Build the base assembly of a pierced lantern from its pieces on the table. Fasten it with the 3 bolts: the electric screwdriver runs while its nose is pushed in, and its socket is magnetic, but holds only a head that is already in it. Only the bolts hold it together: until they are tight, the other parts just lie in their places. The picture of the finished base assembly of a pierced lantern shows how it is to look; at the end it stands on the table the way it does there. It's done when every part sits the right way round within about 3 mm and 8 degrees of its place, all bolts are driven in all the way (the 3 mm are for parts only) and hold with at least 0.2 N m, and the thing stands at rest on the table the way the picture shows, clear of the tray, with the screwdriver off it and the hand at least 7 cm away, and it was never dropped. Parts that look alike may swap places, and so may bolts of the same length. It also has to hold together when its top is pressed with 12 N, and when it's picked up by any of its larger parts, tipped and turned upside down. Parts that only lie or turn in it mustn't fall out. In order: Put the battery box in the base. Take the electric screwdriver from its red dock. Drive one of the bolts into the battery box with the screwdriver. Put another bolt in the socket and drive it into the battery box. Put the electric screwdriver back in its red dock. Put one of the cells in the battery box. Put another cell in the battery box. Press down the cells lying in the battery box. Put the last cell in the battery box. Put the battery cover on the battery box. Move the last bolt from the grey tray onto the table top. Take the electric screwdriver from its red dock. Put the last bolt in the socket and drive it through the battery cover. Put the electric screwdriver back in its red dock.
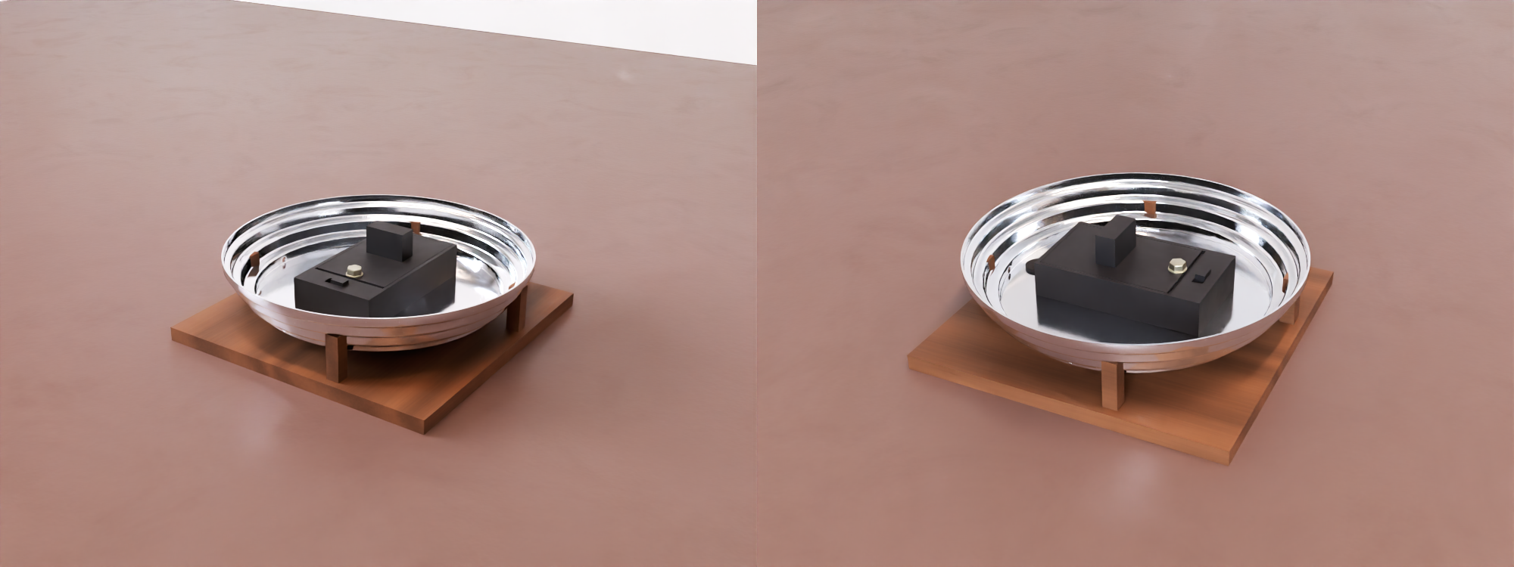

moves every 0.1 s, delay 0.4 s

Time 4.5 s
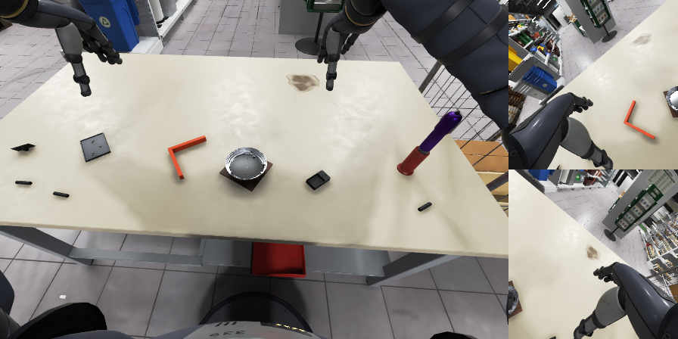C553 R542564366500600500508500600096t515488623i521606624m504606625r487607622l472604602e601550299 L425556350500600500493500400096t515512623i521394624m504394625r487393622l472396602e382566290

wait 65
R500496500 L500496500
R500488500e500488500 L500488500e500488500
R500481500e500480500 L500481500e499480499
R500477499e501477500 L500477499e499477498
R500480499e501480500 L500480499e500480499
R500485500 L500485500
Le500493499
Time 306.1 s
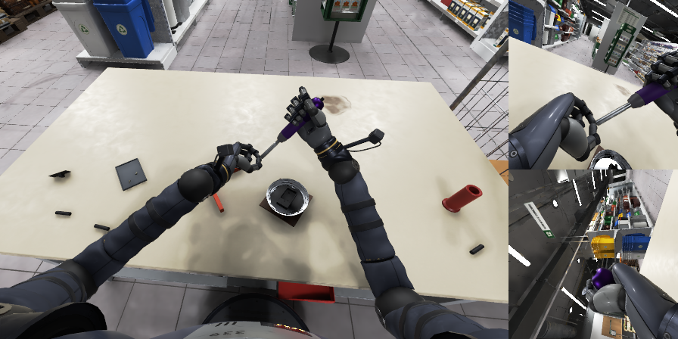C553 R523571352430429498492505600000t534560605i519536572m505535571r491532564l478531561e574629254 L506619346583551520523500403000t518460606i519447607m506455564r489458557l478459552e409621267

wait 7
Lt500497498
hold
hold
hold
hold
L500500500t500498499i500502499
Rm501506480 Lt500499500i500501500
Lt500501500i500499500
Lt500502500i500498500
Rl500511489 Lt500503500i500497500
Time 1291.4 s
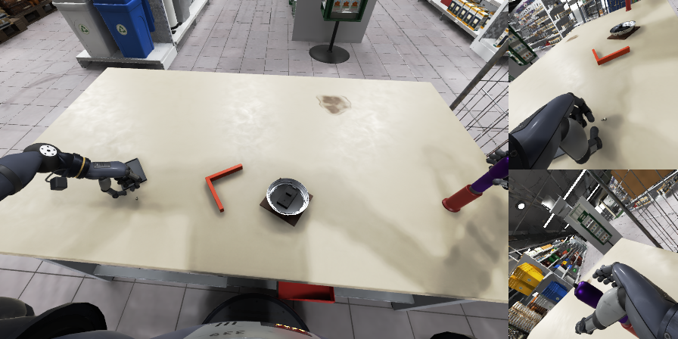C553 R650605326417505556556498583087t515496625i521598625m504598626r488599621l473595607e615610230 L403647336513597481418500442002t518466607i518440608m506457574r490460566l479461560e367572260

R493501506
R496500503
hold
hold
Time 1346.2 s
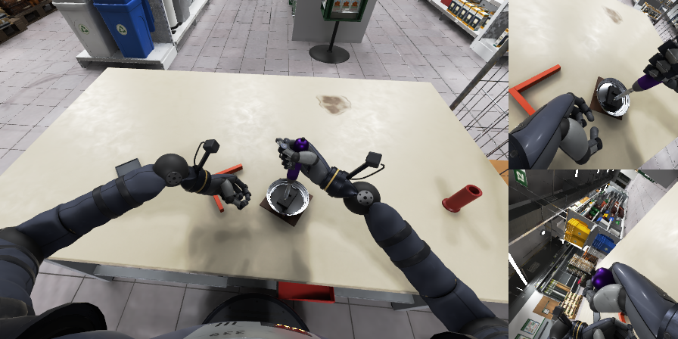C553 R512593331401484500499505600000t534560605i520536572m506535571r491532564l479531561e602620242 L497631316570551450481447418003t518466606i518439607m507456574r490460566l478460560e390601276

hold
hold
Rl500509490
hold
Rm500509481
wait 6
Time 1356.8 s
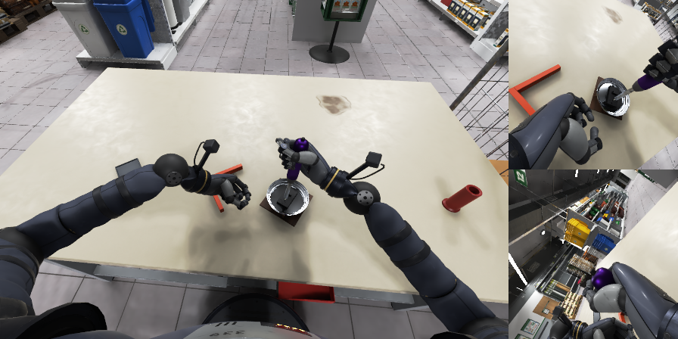C553 R512593331401484500499505600000t534560605i520536572m506535571r491532564l479531561e602620242 L497631316570551450481447418003t518466606i518439607m507456574r490460566l478460560e390601276

hold
Rr499509489
hold
hold
hold
Rm500509481
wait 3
Rl498511489
hold
hold
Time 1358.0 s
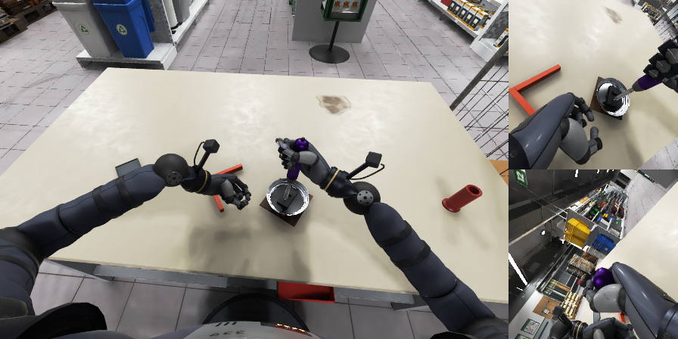C553 R512593331401484500499505600000t534560605i520536572m505535571r491532564l478531561e602620242 L497631316570551450481447418003t518466606i518439607m507456574r490460566l478460560e390601276

hold
Rl499511489
hold
hold
hold
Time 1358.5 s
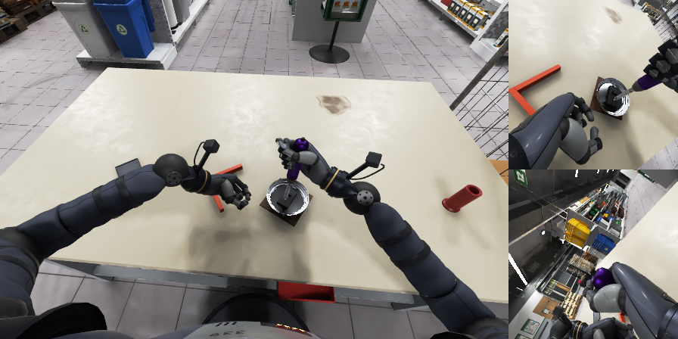C553 R512593331401484500499505600000t534560605i520536572m505535571r491532564l478531561e602620242 L497631316570551450481447418003t518466606i518439607m507456574r490460566l478460560e390601276

hold
hold
Rl500511488
hold
hold
hold
hold
hold
Rl499511489
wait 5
Rm501508480
hold
hold
hold
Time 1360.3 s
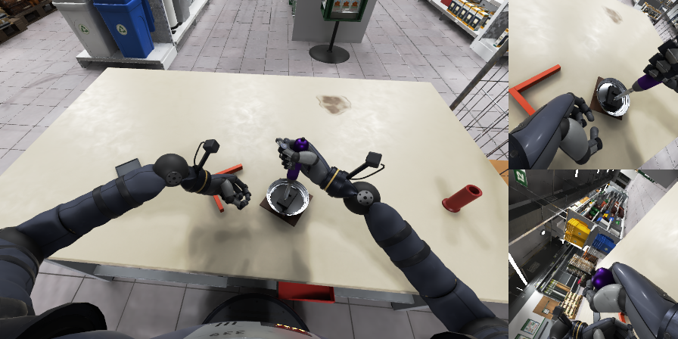C553 R512593331401484500499505600000t534560605i520536572m506535571r491532564l478531561e602620242 L497631316570551450481447418003t518466606i518439607m507456574r490460566l478460560e390601276

Ri502508479r500509489
hold
hold
hold
Ri501508479
hold
hold
Rr499509489
hold
hold
Rl498511489
hold
hold
Rl499511489
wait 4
R500500500499500500500
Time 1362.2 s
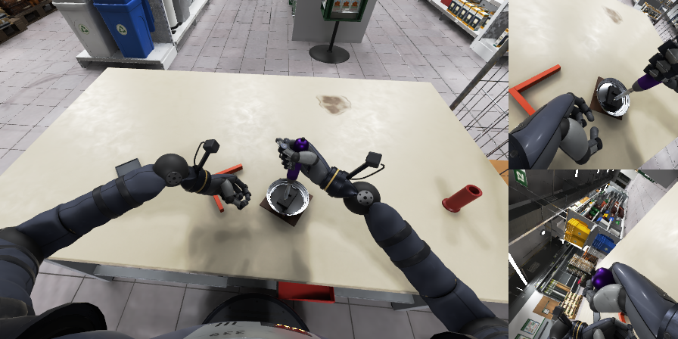C553 R512593331401484500499505600000t534560605i520536572m506535571r491532564l478531561e602620242 L497631316570551450481447418003t518466606i518439607m507456574r490460566l478460560e390601276

R499501500
Rm500509481
R499502499l500511489
hold
R500501500
hold
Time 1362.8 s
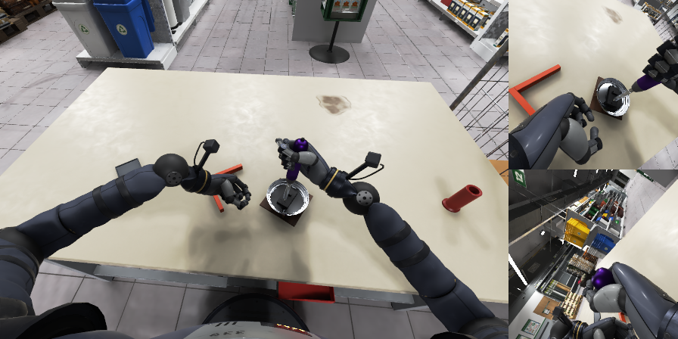C553 R511594331401483500499506600000t534560605i520536572m506535571r491532564l478531561e601620242 L497631316570551450481447418003t518466606i518439607m507456574r490460566l478460560e390601276

Rl500510489
R500500500
hold
hold
Rl500509489
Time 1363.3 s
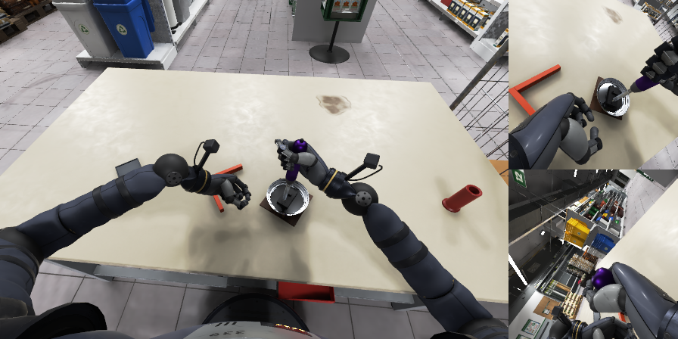C553 R511594331401483500499506600000t534560605i520536572m505535571r491532564l478531561e601620242 L497631316570551450481447418003t518466606i518439607m507456574r490460566l478460560e390601276

hold
hold
hold
Ri501508479
Rl499509489
hold
hold
hold
hold
hold
hold
hold
Rl500510490
hold
hold
hold
hold
hold
hold
Rm501508480
hold
hold
hold
hold
hold
hold
hold
hold
hold
Rl500510489
hold
hold
hold
hold
hold
hold
hold
hold
hold
hold
Rl500509489
hold
hold
Rm500509481
hold
hold
hold
hold
hold
hold
hold
hold
Rl499509490
hold
hold
hold
hold
hold
hold
hold
Rl500510489
Rr500509490
hold
hold
hold
hold
hold
hold
hold
hold
Rm501508480r499509489
Rl500510489
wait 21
Rl499509490
hold
hold
Rm500509481
hold
Ri502508479r500509489
hold
hold
hold
Ri501508479l500510489
hold
hold
hold
hold
R501500499
Rr499509489
R501499499
hold
hold
hold
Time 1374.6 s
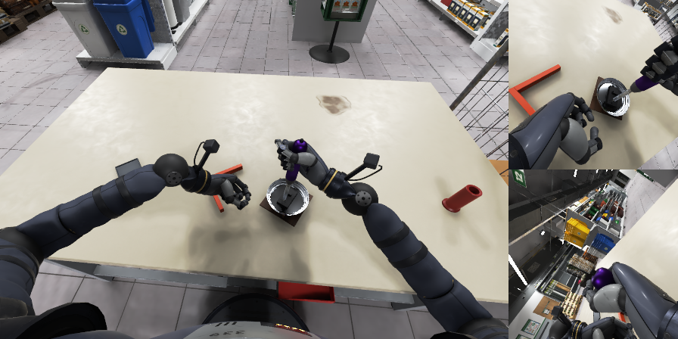C553 R511594331401483500499506600000t534560605i520536572m505535571r491532564l478531561e601621241 L497631316570551450481447418003t518466606i518439607m507456574r490460566l478460560e390601276

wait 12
Rm501508480r499509488
hold
hold
hold
hold
hold
hold
Rr500509489
hold
hold
hold
hold
hold
hold
Rr499509489
hold
hold
hold
hold
hold
Ri501508479
hold
hold
Rm500509481
hold
hold
Rr499509490
hold
hold
hold
hold
hold
Rr500509490
hold
hold
hold
hold
hold
hold
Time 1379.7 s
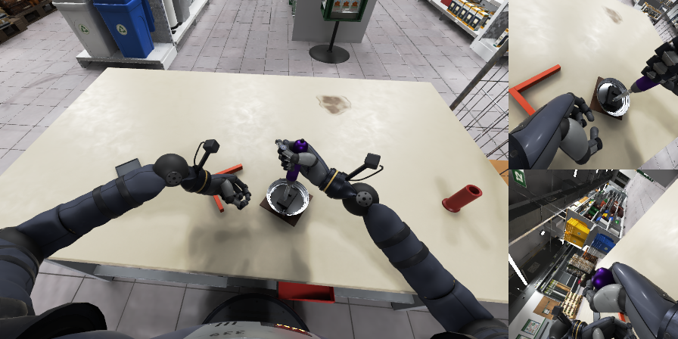C553 R511594331401483500499506600000t534560605i520536572m506535571r491532564l478531561e601620241 L497631316570551450481447418003t518466606i518439607m507456574r490460566l478460560e390601276

Rr499509489
hold
hold
Rl500510490
hold
hold
hold
hold
hold
Rr500509489
hold
hold
Rm501508480
Rl499509489
hold
hold
hold
Rr499509489
hold
hold
hold
Rl500510489
hold
hold
hold
hold
hold
hold
hold
hold
hold
hold
hold
hold
hold
Rm500509481
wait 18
Rl500510490
hold
hold
hold
R501500500500500500500i502508479r500509489
R502501500
hold
R501500500500500500500
R500500501
R500500501i501508479m501508480
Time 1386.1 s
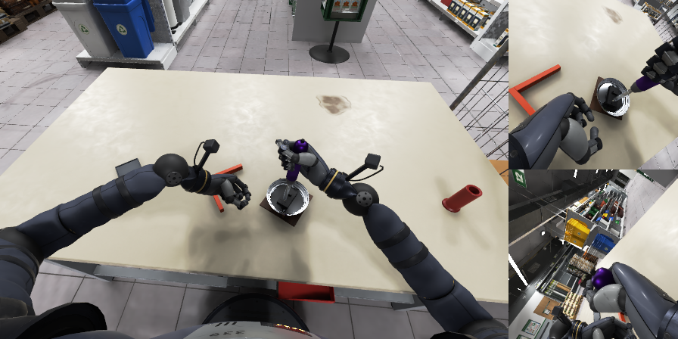C553 R512594331401483500499506600000t534560605i520536572m505535571r491532564l478531561e600621241 L497631316570551450481447418003t518466606i518439607m507456574r490460566l478460560e390601276

R501499501
Rr499509489
R499500497502500498500
R496501493504500497500
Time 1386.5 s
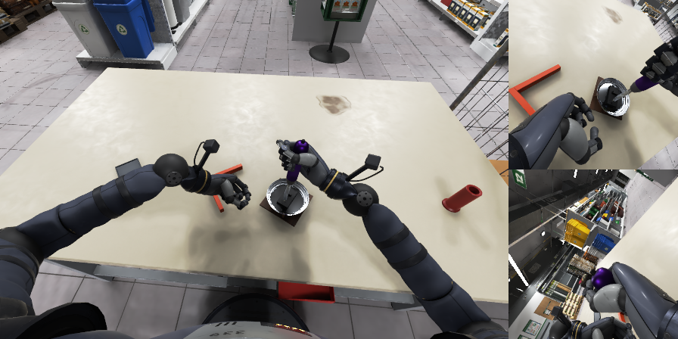C553 R512595332402482500499506600000t534560605i520536572m505535571r491532564l478531561e600621241 L497631316570551450481447418003t518466606i518439607m507456574r490460566l478460560e390601276

R494501491505500496500
R493502491505500496500
R494503492505500496500l499509489
R495503492505500496500
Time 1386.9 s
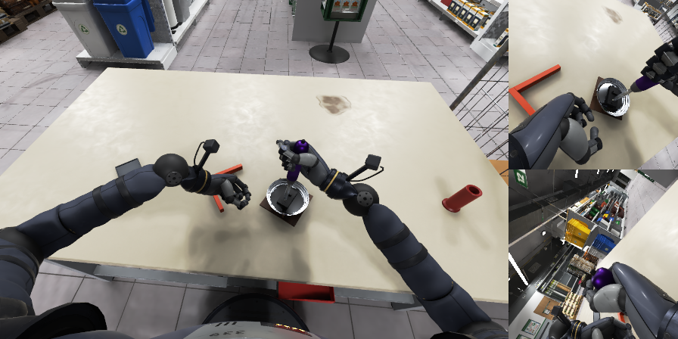C553 R511595330401484500499503600000t534560605i520536572m506535571r491532564l478531561e600621240 L497631316570551450481447418003t518466606i518439607m507456574r490460566l478460560e390601276

R497502495
R499501498
hold
hold
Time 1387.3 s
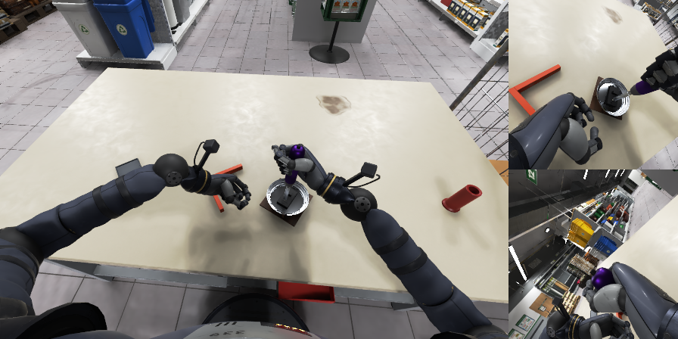C553 R509595327401490499500496600000t534560605i520536572m506535571r491532564l478531561e600622239 L497631317570551450481447418003t518466606i518439607m507456574r490460566l478460560e390601277

hold
hold
Rl500510489
hold
hold
Rm500509481
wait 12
Ri501508479
hold
hold
hold
hold
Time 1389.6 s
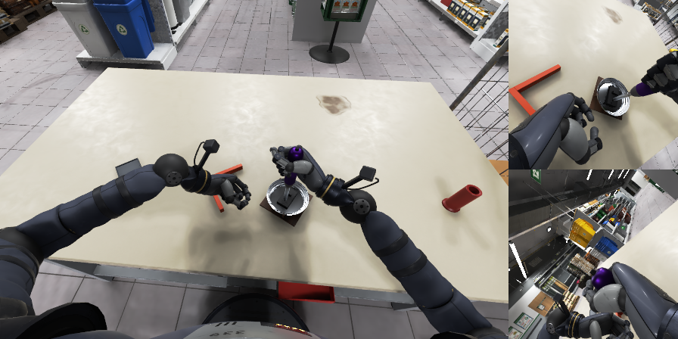C553 R508595326400491499499494600000t534560605i520536572m505535571r491532564l478531561e600622238 L497631317570551450481447418003t518466606i518439607m507456574r490460566l478460560e390601277

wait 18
Rm500508480
hold
hold
hold
hold
hold
hold
hold
hold
hold
Rm501509480
hold
hold
hold
hold
hold
hold
hold
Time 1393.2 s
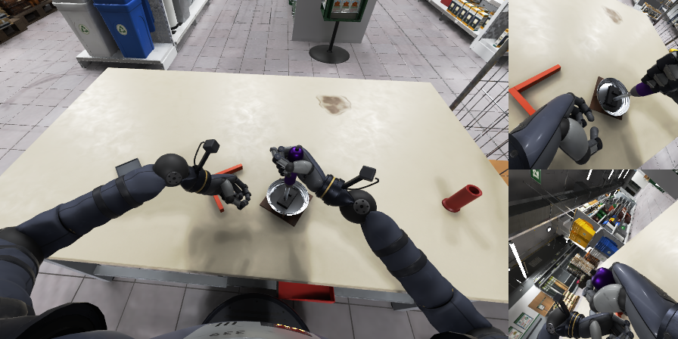C553 R508595326400491499499494600000t534560605i520536572m506535571r491532564l478531561e600622238 L497631317570551450481447418003t518466606i518439607m507456574r490460566l478460560e390601277

hold
Rl499509489
hold
hold
hold
hold
hold
Rl500510489
hold
hold
Rm500509481
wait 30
R500500501
R501499501
R502498501
hold
R501497501499500500500
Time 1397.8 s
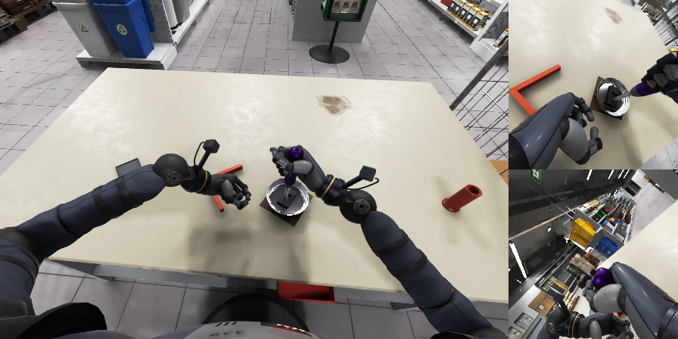C553 R508595326400491499499494600000t534560605i520536572m505535571r491532564l478531561e600622239 L497631317570551450481447418003t518466606i518439607m507456574r490460566l478460560e390601277

R502497502498500501500l500510490
R504498504497500502500
R504500506496500502500
R504500506496500502500
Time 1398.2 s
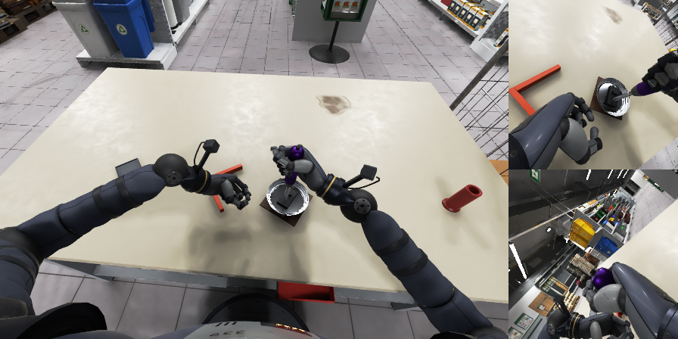C553 R509595327400490499500495600000t534560605i520536572m505535571r491532564l478531561e600621239 L497631316570551450481447418003t518466606i518439607m507456574r490460566l478460560e390601277

R504499506496500502500
R504499505496500502500m501508480e504497504
R503499505497500502500 Le498497502
R503499505497500501500
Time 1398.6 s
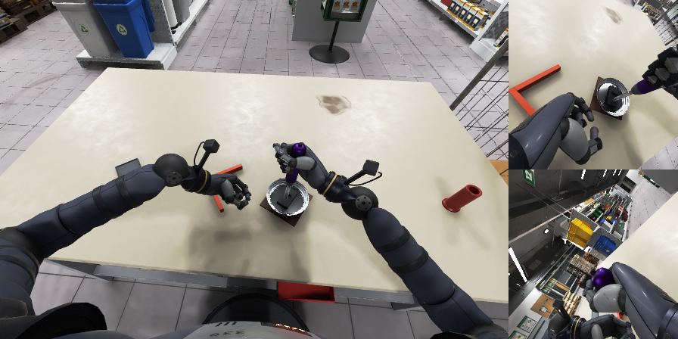C553 R510594329401487500500500600000t534560605i520536572m505535571r491532564l478531561e600621240 L497631316570551450481447418003t518466606i518439607m507456574r490460566l478460560e390601276

hold
hold
hold
hold
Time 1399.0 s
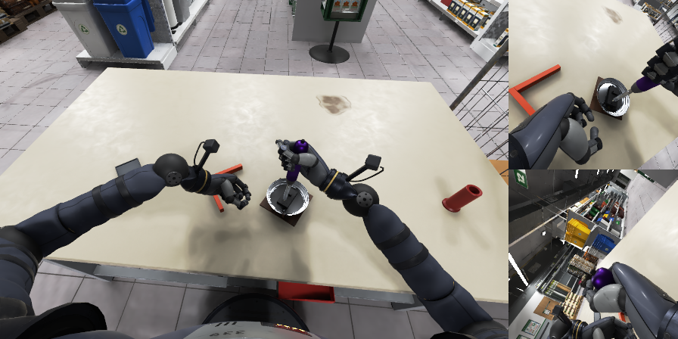C553 R512594331402482501499506600000t534560605i520536572m506535571r491532564l478531561e601621241 L497631317570552450481447418003t518466606i518439607m507456574r490460566l478460560e390600277

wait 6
Rm500509480
hold
Rl499509489
hold
hold
hold
hold
Rl500509490
hold
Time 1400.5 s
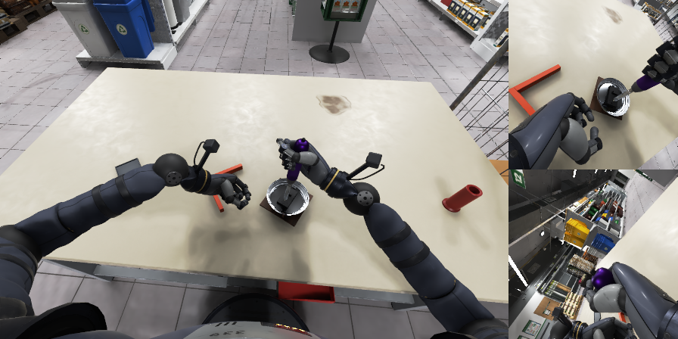C553 R512594332402482501499506600000t534560605i520536572m506535571r491532564l478531561e601620241 L497631316570551450481447418003t518466606i518439607m507456574r490460566l478460560e390600277

hold
hold
hold
hold
hold
Rl501509490
hold
hold
hold
Rm501509481l499511489
hold
hold
hold
hold
hold
hold
hold
hold
hold
hold
Rm500509481
hold
hold
hold
hold
hold
hold
hold
hold
hold
hold
Rl498511489
hold
hold
Rl499511489
hold
hold
hold
hold
hold
Rl500511489
hold
hold
hold
hold
Rl499511489
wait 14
Rm501508480
hold
hold
hold
hold
hold
hold
hold
hold
hold
hold
hold
hold
Ri502508480
hold
Rt500514491
hold
hold
R500500500
hold
R500501500
Rm500509481
hold
R501500500i501508479
R501501500
hold
hold
R500500500
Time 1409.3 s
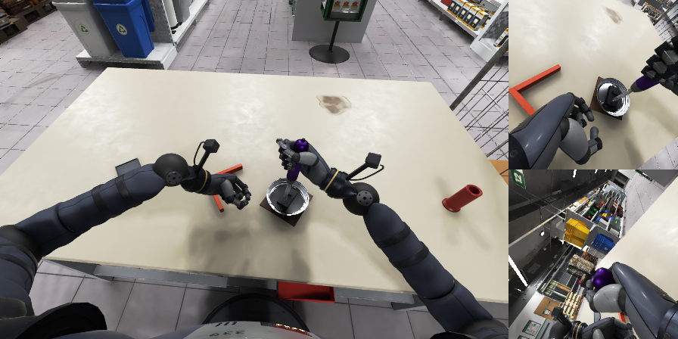C553 R512594332402482501499506600000t534560605i520536572m505535571r491532564l478531561e601621241 L497631316570551450481447418003t518466606i518439607m507456574r490460566l478460560e390600277

hold
hold
hold
hold
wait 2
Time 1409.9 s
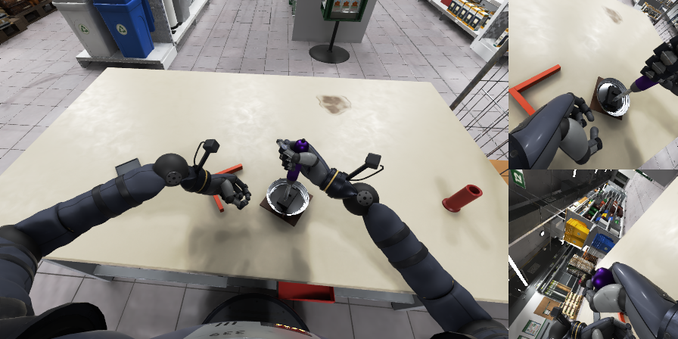C553 R512595332402482501499506600000t534560605i520536572m505535571r491532564l478531561e600621241 L497631316570551450481447418003t518466606i518439607m507456574r490460566l478460560e390600277

hold
hold
Rl498511489
hold
hold
Rl499511489
hold
hold
hold
hold
hold
Rl500511489
hold
hold
hold
hold
hold
Rl499511489
hold
hold
Ri501509480
hold
hold
hold
hold
hold
hold
hold
hold
hold
hold
hold
Rm501509480
hold
hold
hold
hold
hold
Ri501508479
hold
hold
hold
hold
hold
hold
hold
hold
hold
hold
hold
hold
hold
Rm500509481
hold
hold
hold
hold
hold
hold
hold
hold
hold
hold
hold
Rl498511489
hold
Ri502508480
Rl499511489
hold
hold
hold
hold
Rr500509490l500511489
hold
hold
hold
Ri501508479
hold
hold
Rl499511489
hold
hold
Rr499509489
hold
hold
hold
hold
hold
hold
hold
Rm501509480
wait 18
Ri501509480m500509481
hold
hold
hold
hold
hold
hold
hold
Rr499509490
hold
hold
hold
hold
hold
hold
hold
hold
Rl498511489
hold
hold
Rl499511489
hold
hold
hold
Rl500511489
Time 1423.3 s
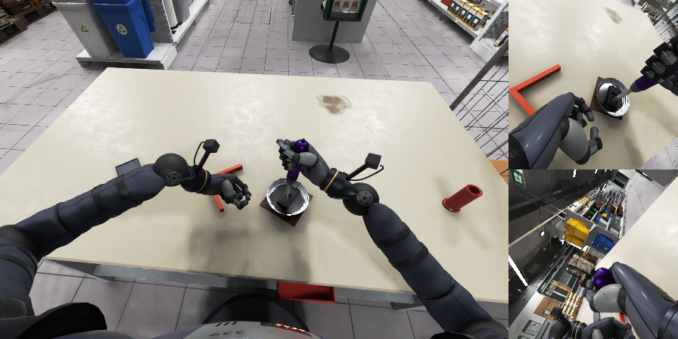C553 R512595332402482501499506600000t534560605i520536572m505535571r491532564l478531561e600621241 L497631316570551450481447418003t518466606i518439607m507456574r490460566l478460560e390600277

hold
hold
Rr500509489
hold
hold
hold
hold
hold
hold
Rl499511489
Ri502508479
hold
hold
hold
hold
hold
Rr499509489
Rm501509480
hold
Ri501508480
hold
hold
hold
hold
Rr499509490
hold
hold
hold
hold
hold
hold
hold
hold
hold
hold
Rm500509481
hold
hold
hold
hold
hold
hold
hold
hold
hold
hold
hold
Rr500509489
hold
hold
hold
hold
hold
hold
hold
hold
hold
hold
hold
hold
hold
hold
Rr499509490
hold
Ri501508479
hold
hold
hold
hold
hold
hold
R500500499
hold
R500500500
R500500500
hold
hold
hold
hold
hold
hold
hold
hold
hold
hold
hold
Rm501509480
hold
hold
hold
hold
hold
hold
hold
hold
hold
hold
hold
hold
hold
hold
Ri501508480
hold
hold
hold
Rm500509481
hold
hold
hold
hold
hold
hold
hold
hold
hold
hold
hold
Rr500509489
hold
hold
hold
Rr499509489
Ri502508480
hold
hold
hold
hold
hold
hold
hold
hold
Ri501508480
hold
hold
hold
hold
Rr499509490
hold
hold
hold
hold
hold
hold
hold
hold
hold
hold
hold
hold
Rm501509480
hold
Rr500509490
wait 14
Rr499509489
Rm500509481
hold
hold
R501500500
hold
hold
hold
hold
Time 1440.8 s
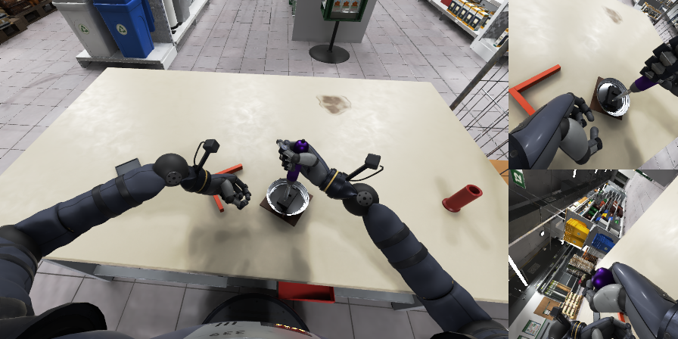C553 R512595332402482501499506600000t534560605i520536572m505535571r491532564l478531561e600621241 L497631316570551450481447418003t518466606i518439607m507456574r490460566l478460560e390600277

hold
hold
hold
hold
Rr499509490
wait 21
Rr500509490
hold
hold
Ri501508480
hold
hold
hold
hold
Rl498511489
hold
hold
Rl499511489
hold
hold
hold
Rr499509489
Rl500511488
hold
hold
hold
hold
Rr499509490
Rl499511489
Rm501509480
hold
hold
hold
hold
hold
hold
hold
hold
hold
hold
hold
hold
hold
hold
hold
hold
Rr500509490
Rm500509481
hold
hold
hold
hold
hold
hold
hold
hold
Rr499509490
hold
hold
hold
hold
Rl499512490
hold
hold
hold
hold
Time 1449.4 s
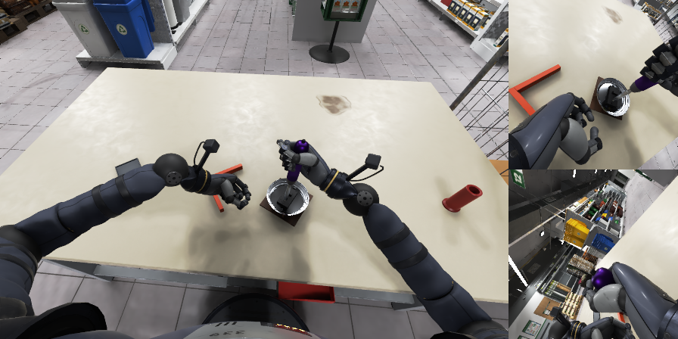C553 R512595332402482501499506600000t534560605i520536572m505535571r491532564l478531561e600621241 L497631316570551450481447418003t518466606i518439607m507456574r490460566l478460560e390600277

hold
hold
Rl499511489
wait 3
R500499500
hold
R500499500501500499500l499511488
R499499498502500498500
R497500496503500497500
R496500494504500497500
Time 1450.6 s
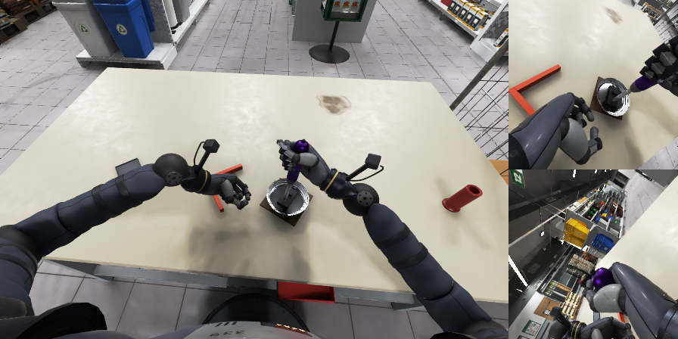C553 R512595332402482501500506600000t534560605i520536572m505535571r491532564l478531561e600621241 L497631316570551450481447418003t518466606i518439607m507456574r490460566l478460560e390600277

R497500494504500497500
R497499495503500497500i502508479
R498500497
R499500499
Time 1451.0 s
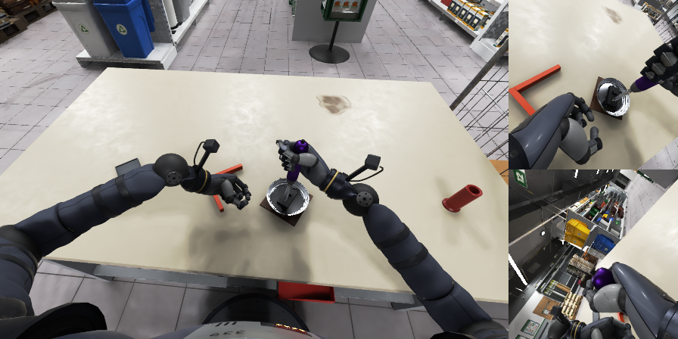C553 R511595331401484500500504600000t534560605i520536572m505535571r491532564l478531561e600621240 L497631316570551450481447418003t518466606i518439607m507456574r490460566l478460560e390600277

hold
hold
hold
hold
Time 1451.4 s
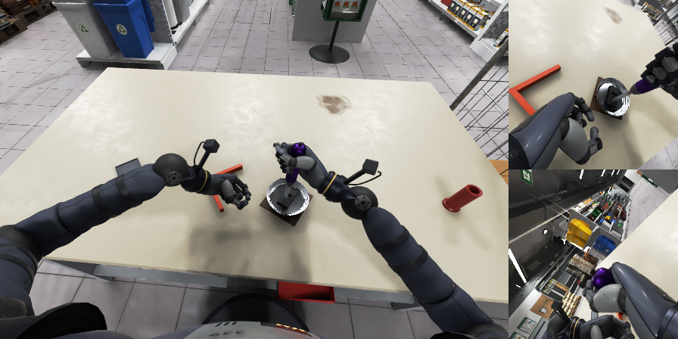C553 R510595329401487500500500600000t534560605i520536572m505535571r491532564l478531561e600621240 L497631316570551450481447418003t518466606i518439607m507456574r490460566l478460560e390600277

hold
Ri501508480
hold
Rt499514492l500511489
hold
hold
hold
Rm501509480
hold
Rt500514491
Rl499511489
hold
Rt500515491
hold
hold
Rt500515490
hold
hold
hold
hold
hold
hold
hold
Rm500509481
hold
hold
hold
Rr499509489
hold
hold
hold
hold
hold
hold
hold
hold
Rr500509490
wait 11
Rr499509490
hold
hold
hold
hold
hold
hold
hold
hold
hold
Rt499514491
hold
hold
hold
hold
hold
Rl499511490
hold
hold
hold
Rl499511489
Rt500514491
hold
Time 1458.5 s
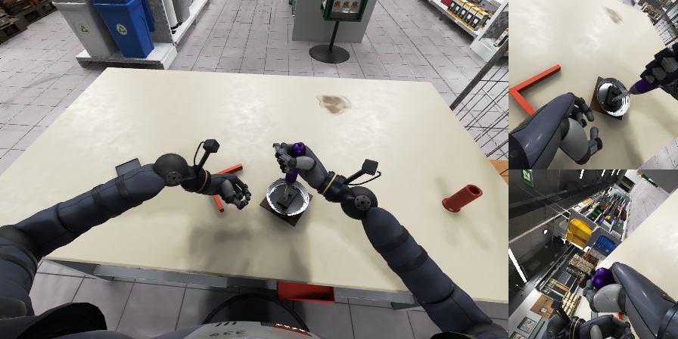C553 R510595329401487500500500600000t534560605i520536572m506535571r491532564l478531561e600621240 L497631316570551450481447418003t518466606i518439607m507456574r490460566l478460560e390600277

hold
hold
hold
hold
hold
hold
Rm501509480
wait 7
Rt500514491
hold
Rl499511488
hold
hold
hold
Rm500509481
hold
Rl499511489
hold
hold
R500500499
R499501498501500499500
R498501497502500498500
R498501496502500497500
R497501495503500497500
R497501495503500497500
R497501496503500498500
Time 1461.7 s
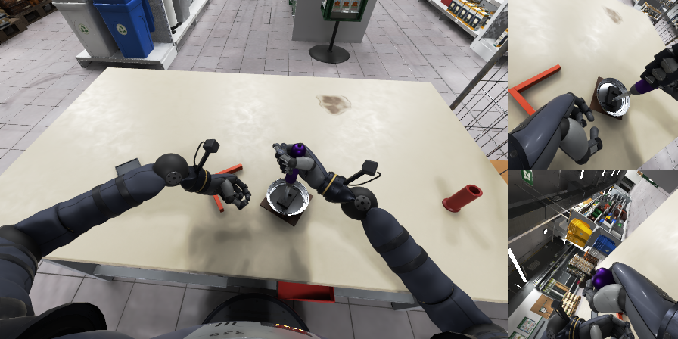C553 R510595329401487500500500600000t534560605i520536572m505535571r491532564l478531561e600621239 L497631316570551450481447418003t518466606i518439607m507456574r490460566l478460560e390600277

R498500497502500498500
R499500498
hold
hold
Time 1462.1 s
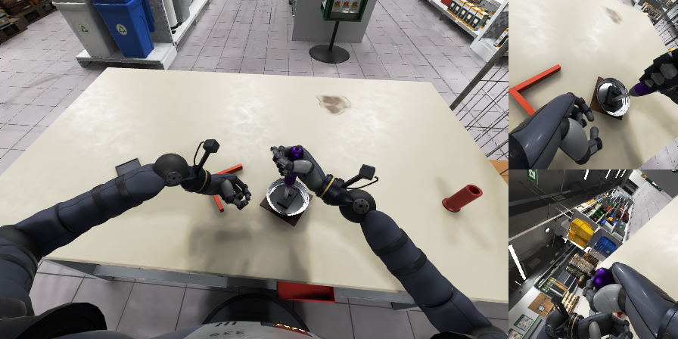C553 R508596327400491500500495600000t534560605i520536572m505535571r491532564l478531561e600622238 L497631316570551450481447418003t518466606i518439607m507456574r490460566l478460560e390600277

R500500499
hold
hold
hold
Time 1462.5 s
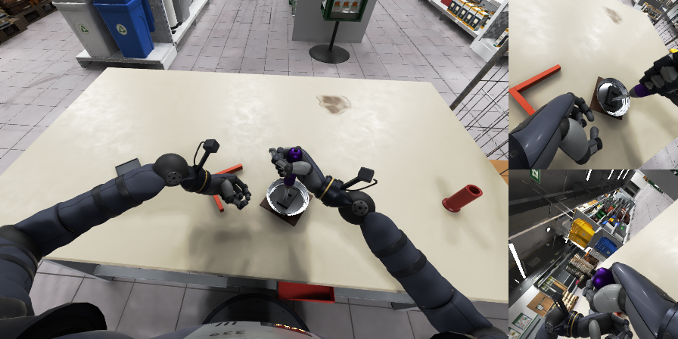C553 R508596326400491500500494600000t534560605i520536572m505535571r491532564l478531561e600621238 L497631316570551450481447418003t518466606i518439607m507456574r490460566l478460560e390600277

Rl500512489
hold
hold
hold
hold
Rl499511489
hold
hold
hold
hold
hold
hold
hold
hold
Rl499511489
hold
hold
hold
hold
hold
Ri501509480
hold
hold
Rm501509481
hold
hold
hold
hold
hold
hold
hold
hold
hold
hold
hold
hold
hold
hold
Rm500509481
Ri502508480
hold
hold
hold
hold
hold
hold
hold
hold
hold
hold
hold
hold
Ri501509480
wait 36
Rl498511489
hold
hold
hold
Rl499511489
hold
hold
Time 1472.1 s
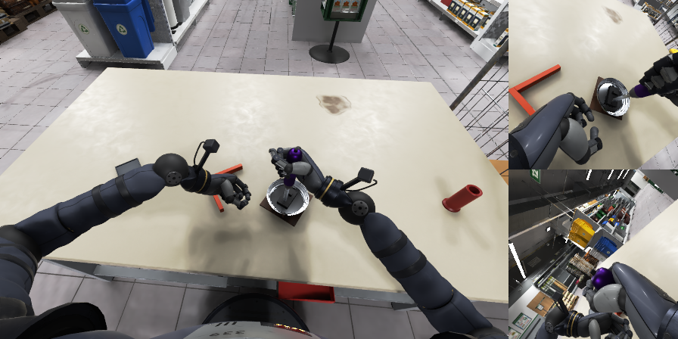C553 R508596326400491499500494600000t534560605i520536572m505535571r491532564l478531561e600621238 L497631316570551450481447418003t518466606i518439607m507456574r490460566l478460560e390600277

Rl500512489
hold
hold
hold
Rl499511489
hold
hold
hold
hold
hold
hold
Rm501509480
hold
hold
hold
hold
hold
hold
Ri502509480
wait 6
Rm500509481
hold
hold
Rl499511489
R500502500
R500505500
R500506500
R500507500
R501506500i501509480
R501505501
R501505501
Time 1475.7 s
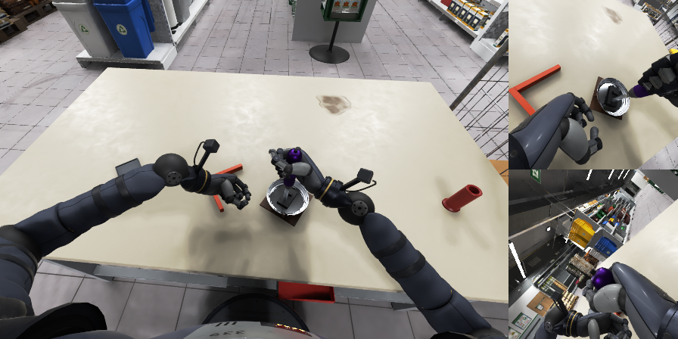C553 R508597326400492499500494600000t534560605i520536572m505535571r491532564l478531561e600622238 L497631317570551450481447418003t518466606i518439607m507456574r490460566l478460560e390600277

R501506501
hold
hold
hold
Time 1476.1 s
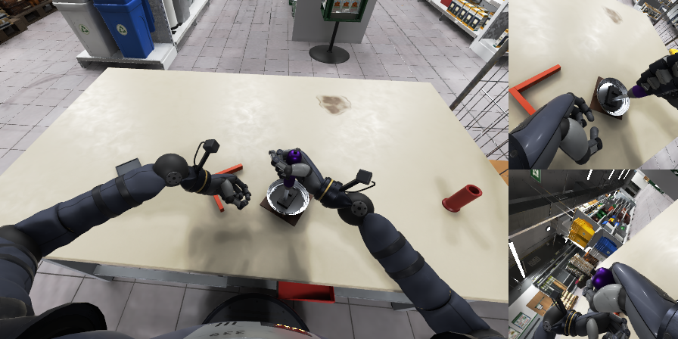C553 R508598326400492499500494600000t534560605i520536572m505535571r491532564l478531561e599622238 L497631317570551450481447418003t518466606i518439607m507456574r490460566l478460560e390600277

hold
hold
R501506500
hold
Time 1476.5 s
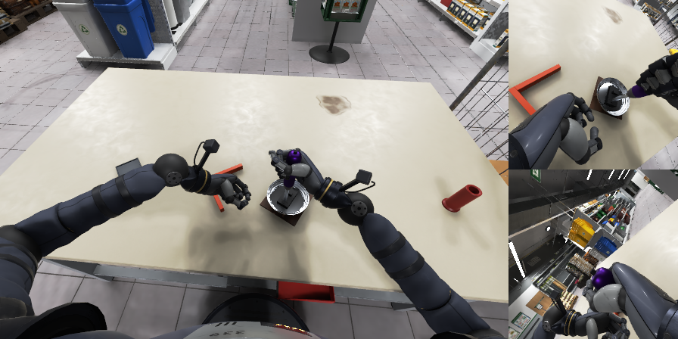C553 R508598326400492499500494600000t534560605i520536572m505535571r491532564l478531561e599622238 L497631317570551450481447418003t518466606i518439607m507456574r490460566l478460560e390600277

hold
R501505501
hold
R501505501
